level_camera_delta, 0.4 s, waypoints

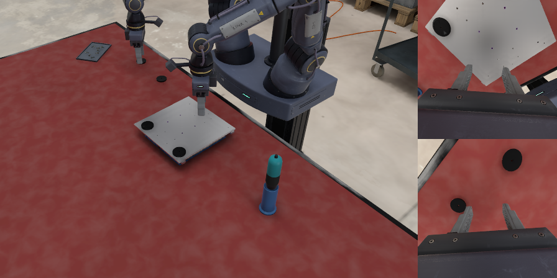R -267 799 1377, 1 100 -1, 4 -1 -100, 58. L -19 736 975, 1 100 0, 4 0 100, 58. Base. Camera 872, 0 67 74, 100 0 0

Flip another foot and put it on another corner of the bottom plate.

R487526572500502500500 L480502526500504500500 B500500500
